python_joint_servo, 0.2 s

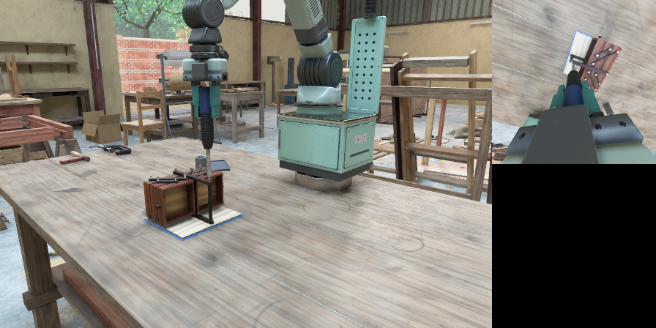R joints -7 29 -8 99 5 52 -34, 488 -16 288, 0 0 -100, 52 -85 0, 31. Camera 1030 668 389, -68 -69 -26, -71 70 -1
arm.servo_j([-0.130, 0.510, -0.137, 1.730, 0.082, 0.907, -0.591])
arm.gripper.move(0.031)

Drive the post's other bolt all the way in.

arm.servo_j([-0.132, 0.513, -0.137, 1.731, 0.081, 0.901, -0.588])
arm.gripper.move(0.000)
